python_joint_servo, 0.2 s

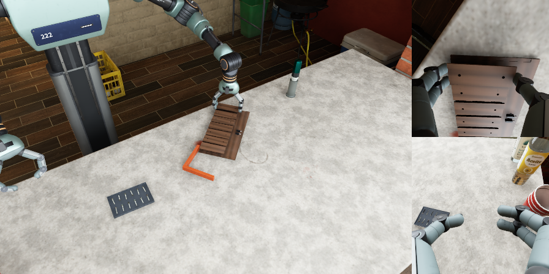R joints 2 27 123 28 -76 95, 550 -283 259, 69 13 -71, 19 -98 0, 47, tips 0 -32 130, 12 32 131, -12 32 131. L joints -16 55 86 57 -71 -143, 346 541 35, 1 -2 -100, 75 66 0, 98, tips 0 59 146, 12 -56 147, -12 -56 147. Torso joints 780. Base. Camera 1257 -145 964, -60 38 -70, 53 85 0
right.servo_j([0.035, 0.466, 2.147, 0.481, -1.334, 1.658])
right.gripper.move(0.047)
right.move_thumb(0.000, -0.032, 0.130)
right.move_index(0.012, 0.032, 0.131)
right.move_middle(-0.012, 0.032, 0.131)
left.servo_j([-0.274, 0.958, 1.494, 0.996, -1.238, -2.498])
left.gripper.move(0.098)
left.move_thumb(0.000, 0.059, 0.146)
left.move_index(0.012, -0.056, 0.147)
left.move_middle(-0.012, -0.056, 0.147)
torso.move(0.780)
base.move(0.000, 0.000, 0.000)

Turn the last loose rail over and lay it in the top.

right.move_thumb(0.000, -0.033, 0.130)
right.move_index(0.012, 0.031, 0.130)
right.move_middle(-0.012, 0.031, 0.131)
left.servo_j([-0.269, 0.945, 1.484, 0.982, -1.237, -2.504])
left.gripper.move(0.083)
left.move_thumb(0.000, 0.047, 0.147)
left.move_index(0.012, -0.046, 0.148)
left.move_middle(-0.012, -0.045, 0.147)
